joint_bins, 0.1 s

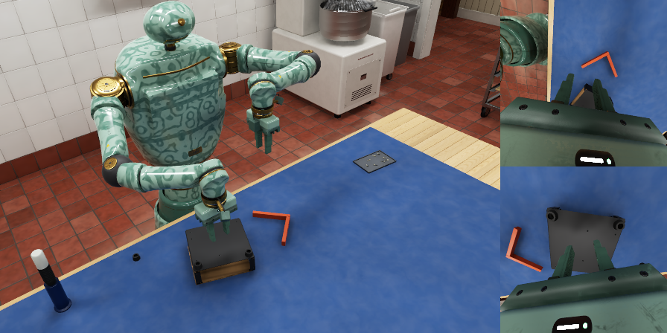R joints 77 23 -64 72 107 -122 -96, 589 -169 149, 2 0 -100, 1 -100 0, 38. L joints 103 30 -85 106 135 -117 26, 454 102 267, 0 0 -100, 100 1 0, 36. Torso joints 302. Base. Camera 1364 -574 1008, -67 46 -59, 59 81 -5

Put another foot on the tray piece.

124 143 128 148 133 127 134 87 128 128 128 128 128 128 128 84 128 128 128 128
